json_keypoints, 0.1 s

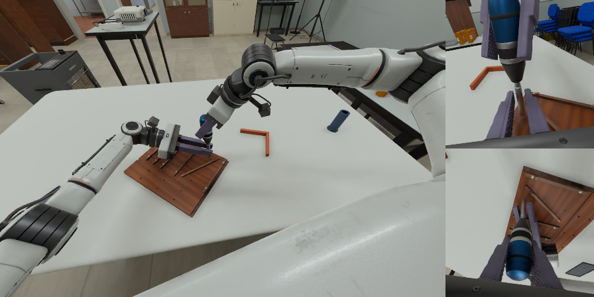R 503 -88 160, 37 41 -83, -75 67 -1, 37. L 495 -99 65, -30 -89 -34, -95 33 0, 20. Base. Head -20 50. Camera 143 -26 494, 60 -22 -77, -34 -94 0
{"right": {"points": [458.0, -137.4, 259.6, 524.1, -107.5, 159.8, 481.3, -69.4, 159.3]}, "left": {"points": [531.5, 7.2, 105.9, 475.9, -92.8, 64.5, 514.1, -106.0, 64.7]}, "base": [0.0, 0.0, 0.000], "head": [-0.348, 0.874]}

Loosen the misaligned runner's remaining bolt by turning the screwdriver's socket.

{"right": {"points": [457.8, -137.5, 260.7, 519.8, -104.1, 160.7, 484.4, -72.6, 160.5]}, "left": {"points": [531.3, 7.3, 105.9, 485.3, -96.0, 64.5, 504.6, -102.6, 64.6]}, "base": [0.0, 0.1, 0.000]}
